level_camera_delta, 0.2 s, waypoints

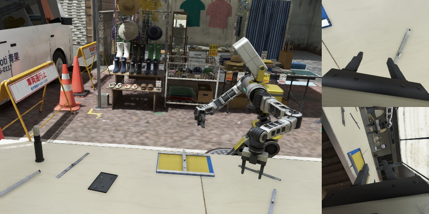R 312 697 1636, 2 -1 -100, -2 -100 0, 40. L 472 734 1127, 0 100 0, 88 0 -47, 70. Base. Camera 1608, 2 34 94, 100 -5 0

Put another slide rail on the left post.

R504500494500498501500 L510500496500498500500 B452499516
